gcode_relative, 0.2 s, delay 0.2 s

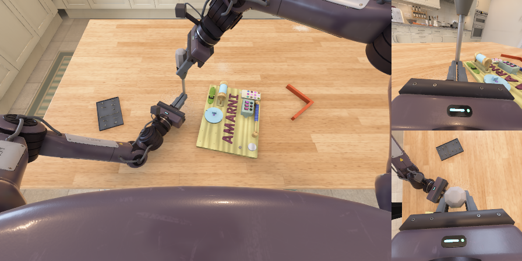R 564 48 219, 0 57 -82, 100 0 0, 34. L 557 49 77, 86 -51 0, -51 -86 0, 3. Base. Head 0 62. Camera 121 1 625, 46 0 -89, 0 -100 0

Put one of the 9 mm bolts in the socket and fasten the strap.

T1 G91 G1 X-0.7 Y0.1 Z5.5 A0.0 B0.0 C0.0 S24.3
T2 G91 G1 X-0.3 Y0.3 Z-0.5 A0.0 B0.0 C0.0 S5.4
